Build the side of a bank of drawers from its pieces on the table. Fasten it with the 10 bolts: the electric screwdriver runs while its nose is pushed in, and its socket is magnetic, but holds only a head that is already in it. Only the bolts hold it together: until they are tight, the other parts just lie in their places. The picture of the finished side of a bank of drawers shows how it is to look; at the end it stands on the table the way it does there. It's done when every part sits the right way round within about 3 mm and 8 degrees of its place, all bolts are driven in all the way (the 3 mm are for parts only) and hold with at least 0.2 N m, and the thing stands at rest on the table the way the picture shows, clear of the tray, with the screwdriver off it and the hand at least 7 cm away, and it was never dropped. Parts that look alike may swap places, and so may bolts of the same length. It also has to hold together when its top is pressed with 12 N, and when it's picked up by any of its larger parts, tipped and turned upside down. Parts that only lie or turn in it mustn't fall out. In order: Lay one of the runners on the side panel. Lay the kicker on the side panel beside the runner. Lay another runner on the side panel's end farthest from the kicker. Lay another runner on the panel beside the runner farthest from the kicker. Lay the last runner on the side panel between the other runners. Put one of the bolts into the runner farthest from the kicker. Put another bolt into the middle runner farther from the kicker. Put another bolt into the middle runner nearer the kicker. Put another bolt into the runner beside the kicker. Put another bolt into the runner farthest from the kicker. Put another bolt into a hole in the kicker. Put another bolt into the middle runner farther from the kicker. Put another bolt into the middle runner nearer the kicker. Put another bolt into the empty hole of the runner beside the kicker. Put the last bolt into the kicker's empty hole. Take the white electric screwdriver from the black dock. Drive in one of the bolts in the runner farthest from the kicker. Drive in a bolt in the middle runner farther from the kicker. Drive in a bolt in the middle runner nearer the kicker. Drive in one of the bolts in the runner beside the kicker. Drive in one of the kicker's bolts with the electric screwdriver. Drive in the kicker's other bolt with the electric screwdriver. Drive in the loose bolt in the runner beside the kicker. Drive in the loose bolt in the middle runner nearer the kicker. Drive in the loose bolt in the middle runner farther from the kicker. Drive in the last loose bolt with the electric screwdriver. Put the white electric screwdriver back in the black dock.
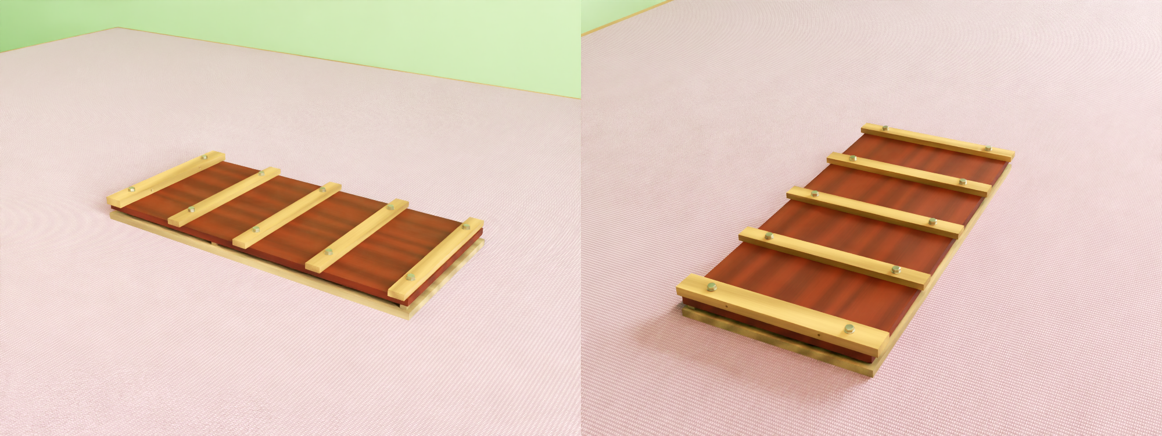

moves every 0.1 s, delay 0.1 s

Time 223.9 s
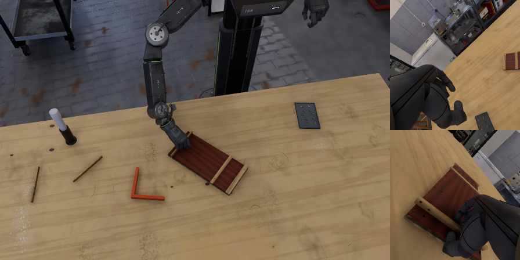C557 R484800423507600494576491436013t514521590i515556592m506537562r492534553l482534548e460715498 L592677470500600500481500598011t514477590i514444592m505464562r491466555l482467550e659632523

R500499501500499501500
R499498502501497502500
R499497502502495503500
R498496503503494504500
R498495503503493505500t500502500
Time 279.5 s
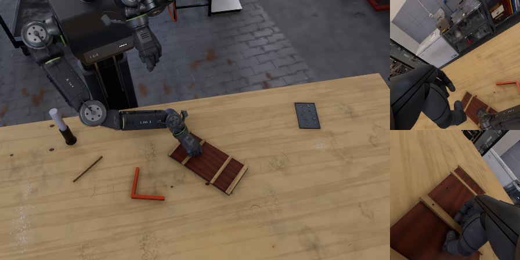C557 R496800415500600499581500441011t515523591i515556592m505536562r492534555l482533550e406733416 L461677419500600500449500586011t514477590i514444592m505464562r491466555l482467550e505632492

hold
R498499501
R497499501
R496500502
hold
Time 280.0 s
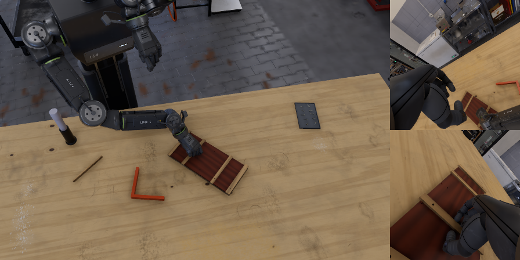C557 R496800415500600499581500441011t515523591i515556592m505536562r492534555l482533550e406733416 L461677419500600500449500586011t514477590i514444592m505464562r491466555l482467550e505632492

R497499502
hold
R498499501
Ri500499499
hold
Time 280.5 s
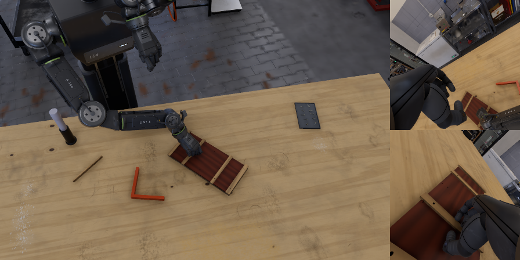C557 R495800416500600499581500441012t515523591i515557592m505536562r492534555l482533550e405733415 L461677419500600500449500586011t514477590i514444592m505464562r491466555l482467550e505632492

R499500500i499498499
hold
R500499500
hold
Ri500498499
R499499500
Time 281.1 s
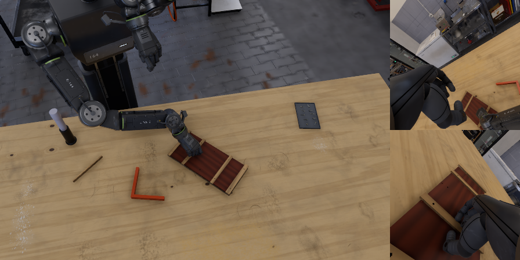C557 R495800415500600499581500441011t515523591i514556592m505536562r492534555l482533550e405733416 L461677419500600500449500586011t514477590i514444592m505464562r491466555l482467550e505632492

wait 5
Ri500499500
hold
hold
hold
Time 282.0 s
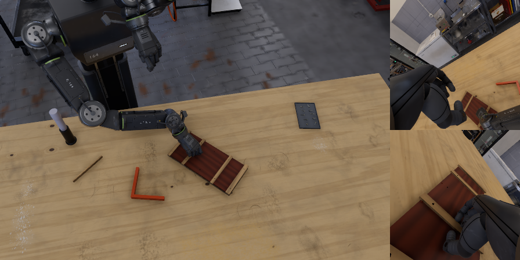C557 R495800415500600499581500441011t515523591i514556592m505536562r492534555l482533550e406733416 L461677419500600500449500586011t514477590i514444592m505464562r491466555l482467550e505632492

Ri500499501
Ri499499501
hold
hold
hold
Ri499500500
hold
Ri500500499
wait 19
Ri500500501
hold
hold
hold
hold
hold
R500497500501501499500i500499499
R500496500502501498500
R501494499504502497500
R501495499506502495500
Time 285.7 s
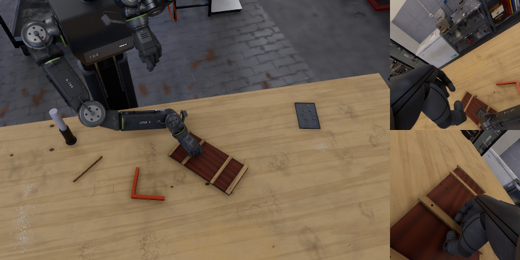C557 R496799415501600501580499441011t515523591i514556591m505536562r492534555l482533550e405733415 L461677419500600500449500586011t514477590i514444592m505464562r491466555l482467550e505632492

R501498498507503494500
R501502498507503495500
R500504498505502496500
R500505499
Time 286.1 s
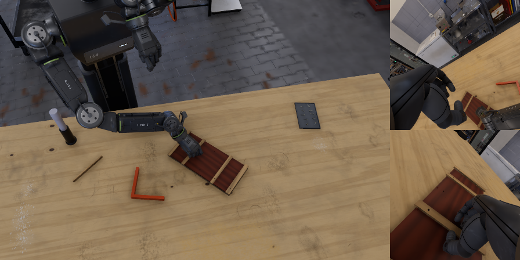C557 R497799415507599509578500438011t515523591i514556591m505536562r492534555l482533550e403734415 L461677419500600500449500586011t514477590i514444592m505464562r491466555l482467550e505632492

R500504500
R500503501
hold
hold
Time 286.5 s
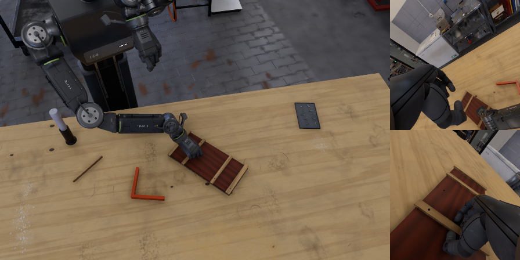C557 R497800414509599510578499438011t515523591i514556591m505536562r492534555l482533550e403735415 L461677419500600500449500586011t514477590i514444592m505464562r491466555l482467550e505632492

Rt500501500i500499500
Rt500504500i501495500
hold
Rt500504500i501495500
Ri500495500
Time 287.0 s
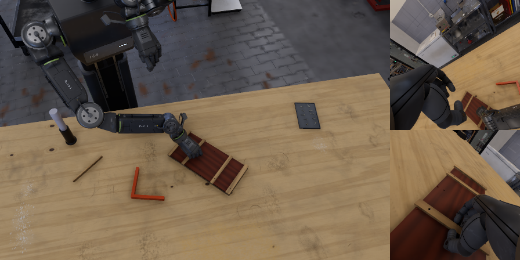C557 R497801414509599510578499438005t515526590i515551591m505536562r492534555l482533550e403735416 L461677419500600500449500586011t514477590i514444592m505464562r491466555l482467550e505632492

Ri500495500
Rt500498500i500499500
Rt500500499i500499499m500500499r500500499
Rt500502499i500497499m500500497r500500498l500500498
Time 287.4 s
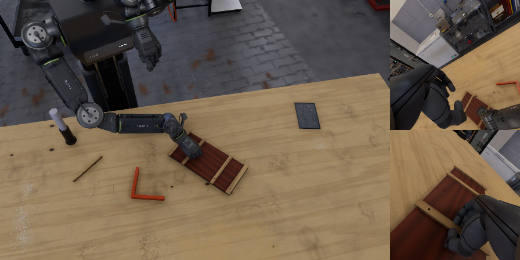C557 R497801414509599510578499438003t515527590i515548592m505536562r492534555l482533550e403735416 L461677419500600500449500586011t514477590i514444592m505464562r491466555l482467550e505632492

Rr500500497
Rm500500497
Rt500503499m500500497r500500498l501500498
Rr500501498
